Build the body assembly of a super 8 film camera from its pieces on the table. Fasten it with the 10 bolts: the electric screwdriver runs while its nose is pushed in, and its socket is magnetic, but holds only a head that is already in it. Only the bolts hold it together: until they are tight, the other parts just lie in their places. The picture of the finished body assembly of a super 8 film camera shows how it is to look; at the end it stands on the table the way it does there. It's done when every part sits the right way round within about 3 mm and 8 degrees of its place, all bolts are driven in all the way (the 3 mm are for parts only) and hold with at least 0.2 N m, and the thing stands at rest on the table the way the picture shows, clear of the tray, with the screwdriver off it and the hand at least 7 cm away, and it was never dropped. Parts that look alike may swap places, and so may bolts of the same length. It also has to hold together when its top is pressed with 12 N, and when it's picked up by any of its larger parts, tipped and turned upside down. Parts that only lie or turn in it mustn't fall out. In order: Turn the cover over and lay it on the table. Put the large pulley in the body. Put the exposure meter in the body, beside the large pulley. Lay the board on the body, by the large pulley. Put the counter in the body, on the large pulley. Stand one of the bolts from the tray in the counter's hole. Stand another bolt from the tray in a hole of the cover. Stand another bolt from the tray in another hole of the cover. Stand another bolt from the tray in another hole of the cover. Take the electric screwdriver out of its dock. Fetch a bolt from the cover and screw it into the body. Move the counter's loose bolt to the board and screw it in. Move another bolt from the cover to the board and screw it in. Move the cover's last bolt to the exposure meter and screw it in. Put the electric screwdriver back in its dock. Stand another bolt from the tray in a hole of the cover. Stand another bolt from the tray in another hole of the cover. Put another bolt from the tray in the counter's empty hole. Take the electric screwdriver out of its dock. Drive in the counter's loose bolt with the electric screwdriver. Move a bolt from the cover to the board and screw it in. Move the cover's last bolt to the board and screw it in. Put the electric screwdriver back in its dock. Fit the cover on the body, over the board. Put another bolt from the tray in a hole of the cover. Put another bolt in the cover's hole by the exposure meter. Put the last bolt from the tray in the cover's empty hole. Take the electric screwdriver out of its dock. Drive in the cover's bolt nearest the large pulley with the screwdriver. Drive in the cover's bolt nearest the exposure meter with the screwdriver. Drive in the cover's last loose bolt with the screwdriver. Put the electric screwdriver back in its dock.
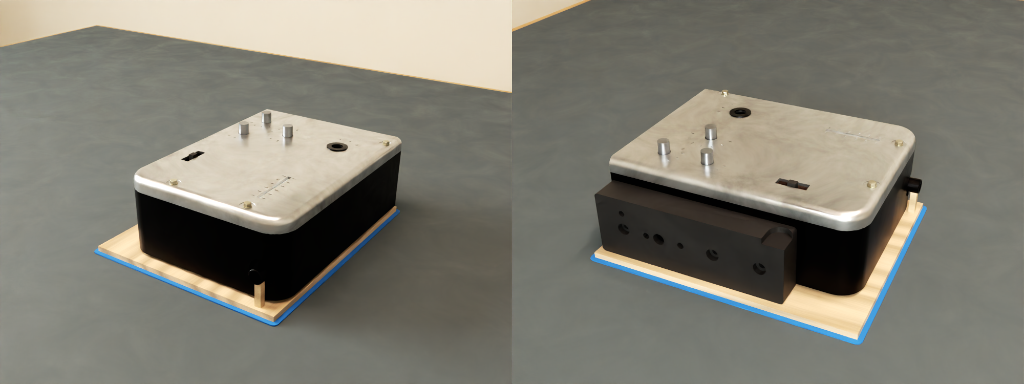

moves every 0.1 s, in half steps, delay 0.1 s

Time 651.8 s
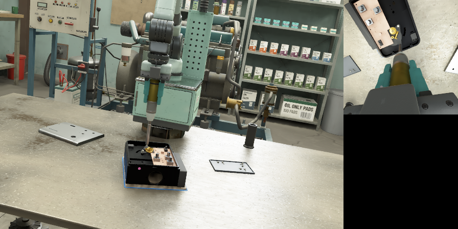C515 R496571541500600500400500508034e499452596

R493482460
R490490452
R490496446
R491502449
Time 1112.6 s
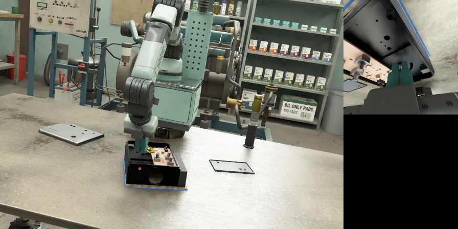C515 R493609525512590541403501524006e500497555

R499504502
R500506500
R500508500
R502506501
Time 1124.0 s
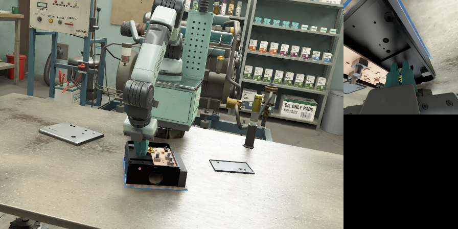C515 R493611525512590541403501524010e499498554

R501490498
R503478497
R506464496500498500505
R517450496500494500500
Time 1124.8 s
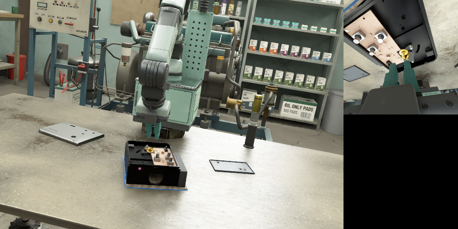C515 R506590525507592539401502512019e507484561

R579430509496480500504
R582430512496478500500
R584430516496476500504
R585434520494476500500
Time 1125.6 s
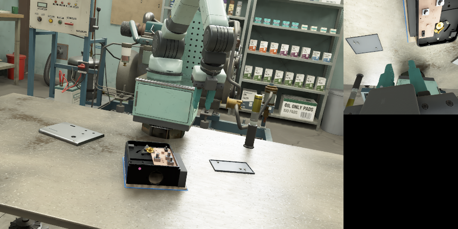C515 R541567533495595532402502478036e525466580

R593488547493472497505
R592496556493470497500
R588502559493470497505
R587502562493470497500
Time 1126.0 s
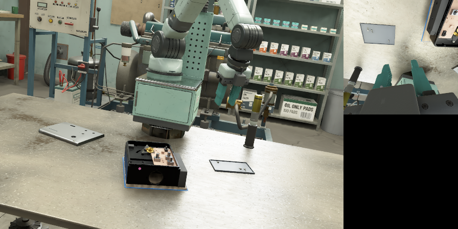C515 R562566546490597523411502455046e532462588

R585498566493470497505
R577498569493470495500
R575500575493468495504
R573502580493468495500
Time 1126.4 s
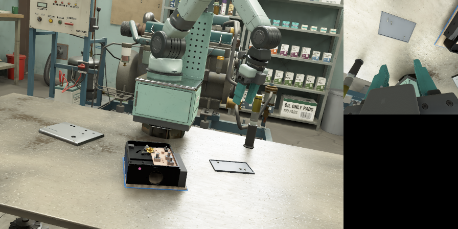C515 R577566560489598517422501437055e538459597

R569502583494470493503
R566502586494468493500
R553506581496470494500
R530504552497482497500
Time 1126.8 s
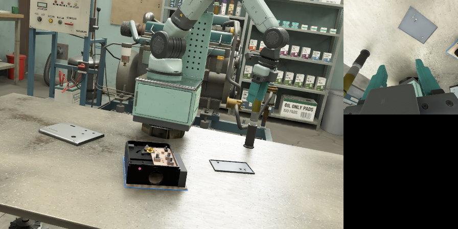C515 R591567578490599510439501421058e543457605

Re496498498
R502500501e488502482
R512502524499492497500
R531504565498480495500
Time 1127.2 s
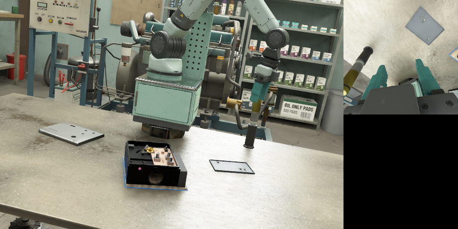C515 R593567582490599508443501418058e542457604

R541506593496470494500
R540504601497468492500
R533500603495468491500
R527494602497468492500
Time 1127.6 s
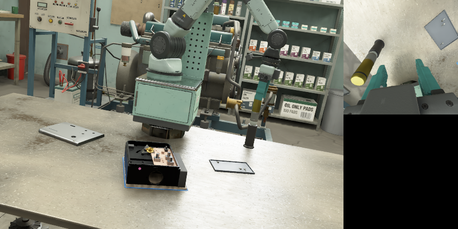C515 R601568603494600503463501407058e545455613

R523492596497470492500
R520494582499474493500e500494520
R513494562500480496500e498498504
R506494542499488497500
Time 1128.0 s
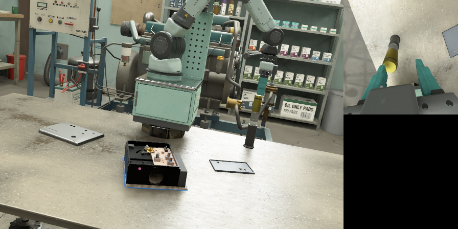C515 R605566622499600501483500402058e545453618

R503496523499494497500
Re500500496
hold
hold
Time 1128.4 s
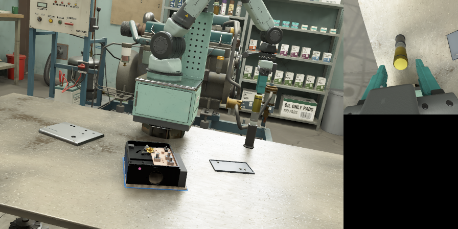C515 R605566624500600500484500401058e545453618

hold
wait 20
R500504500
R499510502
R499520502
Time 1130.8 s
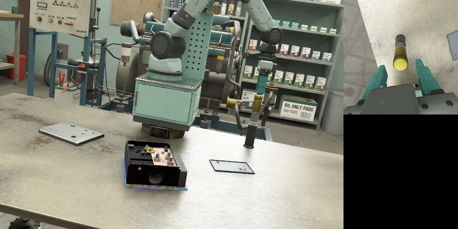C515 R605567624500600500484500401058e545453617

R501532503500500500495
R499546502
R500556500500500500490
R500562500
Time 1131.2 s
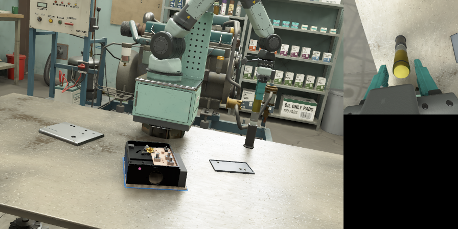C515 R605576624500600500484500401048e551457616

R500562500500500500497
R499554502
R500542500
R498530499
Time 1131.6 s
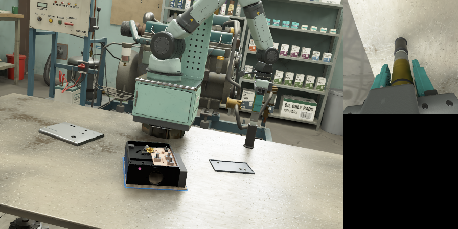C515 R605588624500600500484500401045e559463615

R498516499
hold
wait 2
R500500500
hold
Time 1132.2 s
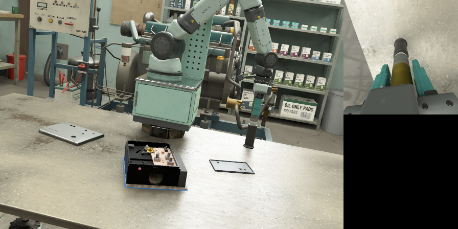C515 R605590624500600500484500401045e560464615

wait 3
R500500500500500500460
R500500500500500500460
R500500500500500500460
R500500500500500500460
hold
hold
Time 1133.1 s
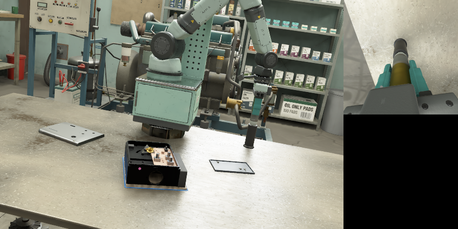C515 R605590624500600500484500401034e560464615

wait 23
R502500501
R502498501
R502492501
R502480501
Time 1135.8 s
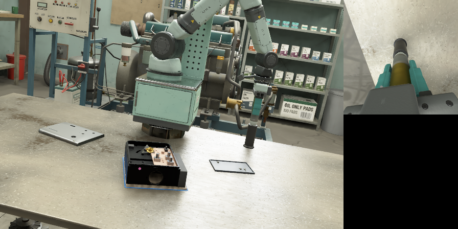C515 R605589624499600500484500401034e560464615

R500466500
R499446497
R499432497
R501422498
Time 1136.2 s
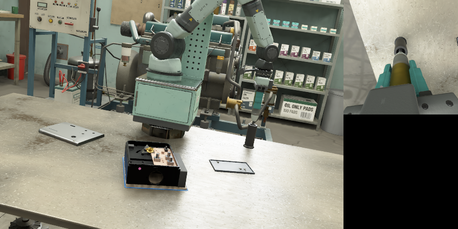C515 R605579624500600500484500401034e553458616

R500418500
R500420494
R500426480500504500500
R495446461500512500500
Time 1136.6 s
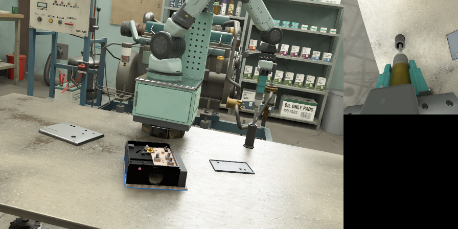C515 R605561621500600500482500402034e542452618

R492464442500516500500
R485482422500522500500
R478494408500526500500
R474502400500528500500
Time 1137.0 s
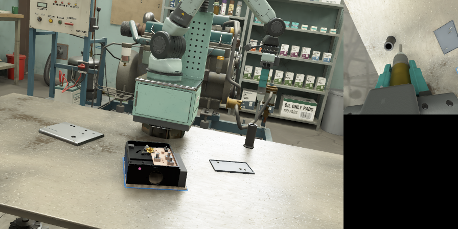C515 R602558606500600501468501405034e537450615

R470508396500528500500
R464508400500528500500
R459506405500528500500
R452506406497530501500
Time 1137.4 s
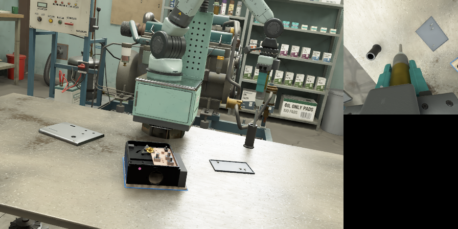C515 R595559585500600501449501414034e534452608

R448508411497528501500
R443508413500528500500
R438508416500528500500
R432506418500528500500
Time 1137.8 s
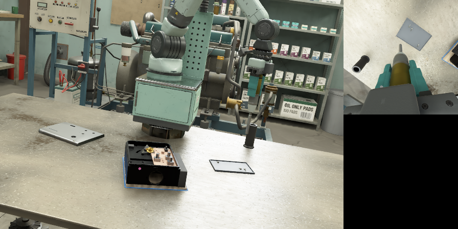C515 R581562564500600501430500429034e530453602

R430504423500528500500
R424504423500528500500
R423506431500526500500
R417504435500528500500
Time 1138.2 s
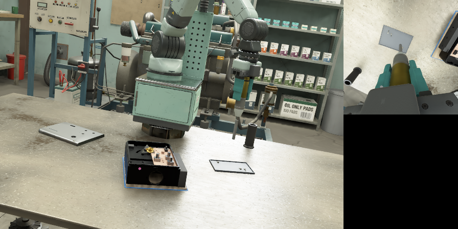C515 R567563549500600501418501443034e524454597

R412502440497528501500
R408502444497528501500
R407506453500526500500
R404506455500528500500
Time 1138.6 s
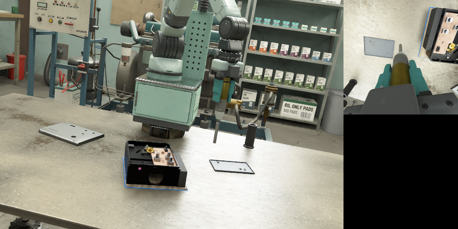C515 R544565536501600501407501463034e517454593

R408504461500526500500
R404504464500526500500
R402506470500528500500
R400506474499528502500
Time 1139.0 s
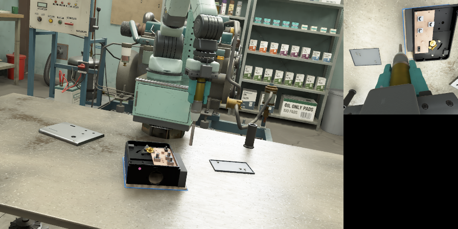C515 R526566529501600501402501481034e510455590

R397506477499526502500
R397508481500524500500
R400508486500524500500
R416508493500522500500
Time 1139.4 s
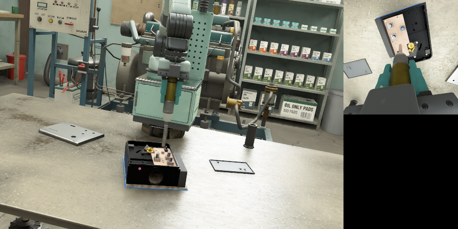C515 R504568525501600500400501499034e502457587

R432508496500518500500
R455508499500510500500
R478508500500504500500
R492504499
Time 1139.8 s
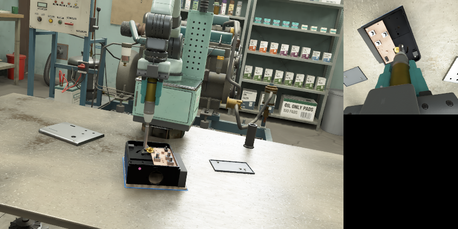C515 R494570524501600500400501508034e498458586

hold
hold
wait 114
R501500503
R500502506
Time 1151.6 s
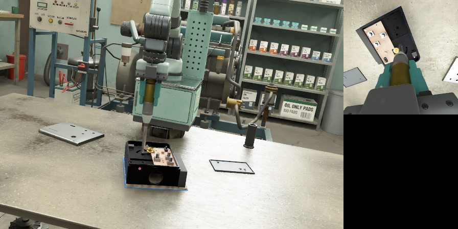C515 R494570524501600500400501508034e498458586

R500504511
R498506510
R498506510
R499504508
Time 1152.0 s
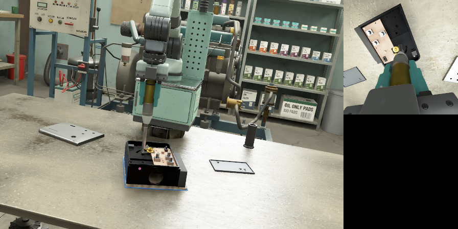C515 R494572527501600500400501508034e498458586

R500504504
R501506503
R500506500
R500506500
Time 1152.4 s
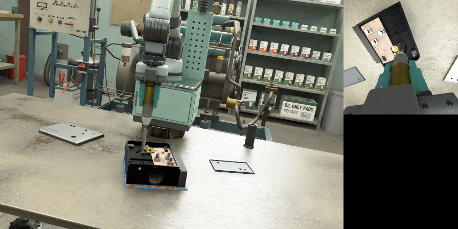C515 R494573527501600500400501508034e498458586

R500506500
R501506503
R501506503
R501508503
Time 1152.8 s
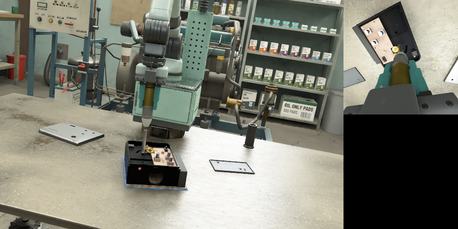C515 R494574527501600500400501508034e498458585

hold
R500506500502502501500
hold
R499506502
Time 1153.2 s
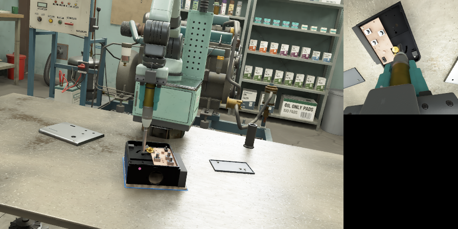C515 R494575527501600500400501509034e498459585

hold
hold
R499506502
R498508504
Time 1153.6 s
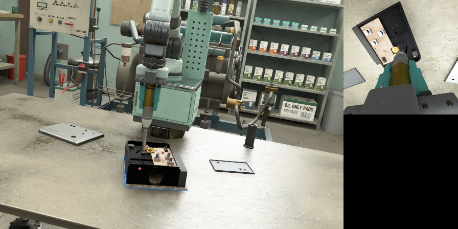C515 R494575527501600500400501509034e498459585

hold
R499506502
hold
hold
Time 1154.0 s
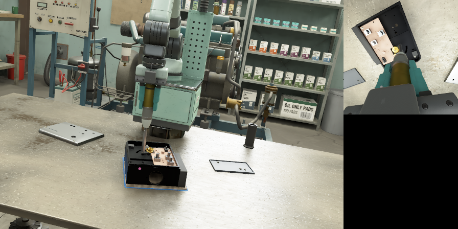C515 R494575527501600500400501509034e498459585

R499508502
R499508502
R499508502
hold
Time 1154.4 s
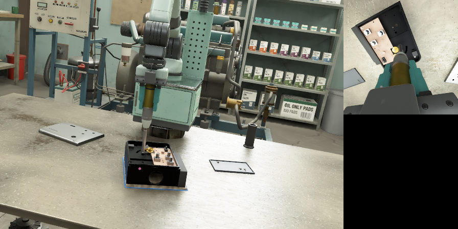C515 R494575527501600500400501509034e498459585

hold
R499508502
hold
R501508503
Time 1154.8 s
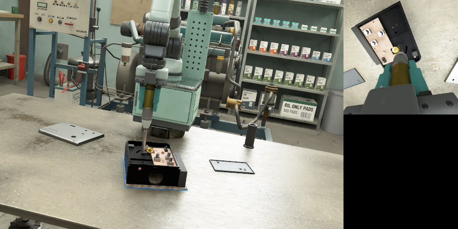C515 R494576527501600500400501509034e498459585

R501508503
hold
hold
R501508503
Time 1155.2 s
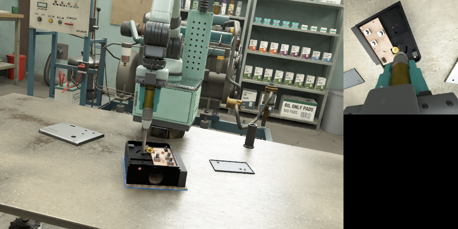C515 R494576527501600500400501509034e498459585

hold
hold
R499508502
hold
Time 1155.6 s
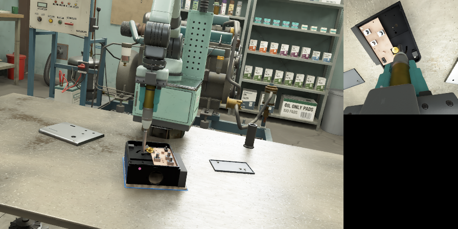C515 R494576527500600500400500509034e498459585

hold
hold
R499508502
hold
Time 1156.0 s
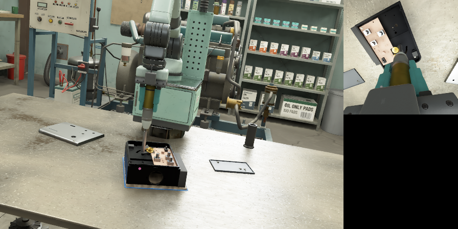C515 R494576527501600500400501509034e498459584

hold
hold
hold
hold
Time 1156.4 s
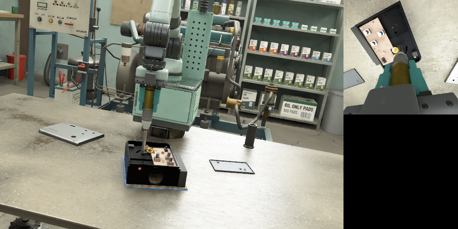C515 R494576527501600500400501509034e498459584

hold
hold
hold
hold
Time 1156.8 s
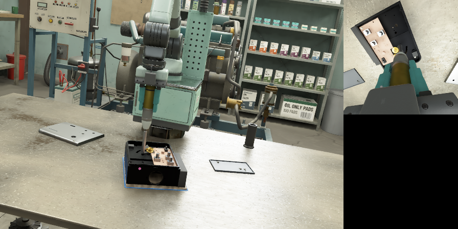C515 R494576527501600500400501509034e498459584

hold
hold
hold
hold
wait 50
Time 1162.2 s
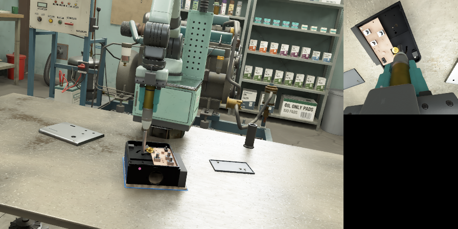C515 R494576527501600500400501509034e498459584

hold
R499504502
R499498502
R499494502
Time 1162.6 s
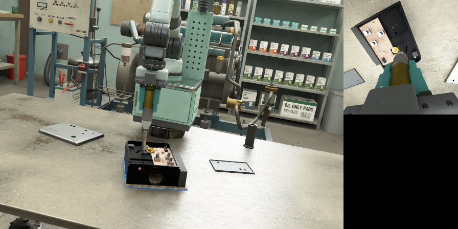C515 R494576527501600500400501509034e498459585

R499488502
R500480504
R501472513
R503474523
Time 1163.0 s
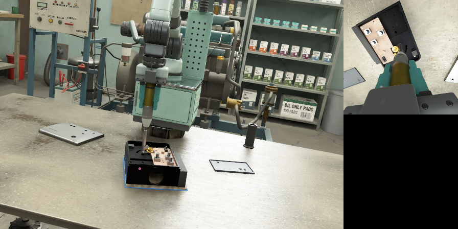C515 R494573528501600500400501509034e498457587

R507482535
R509492545
R509500545
R508504538
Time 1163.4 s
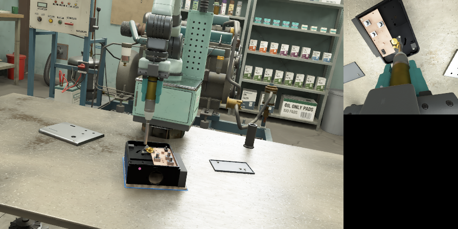C515 R496570537500600500400500509034e499453594

R504506526
R503506514
R502504505
hold
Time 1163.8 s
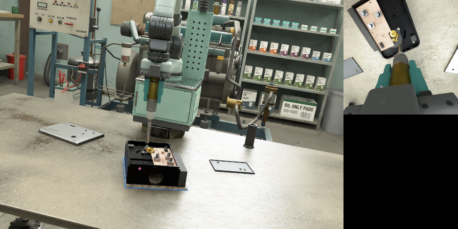C515 R496572541500600500400500509034e499452595

hold
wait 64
R499500502
R500502506
R501504509
